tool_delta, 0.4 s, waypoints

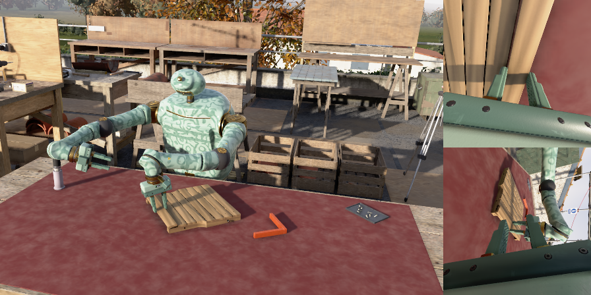R -462 664 1645, 97 26 2, 26 -97 0, 32. L -221 785 1493, 13 99 7, -88 15 -45, 34. Base. Camera 826, 1 33 94, 100 -3 0

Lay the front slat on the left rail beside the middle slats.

R500500500500500500500 L500500505499500499490 B500500500
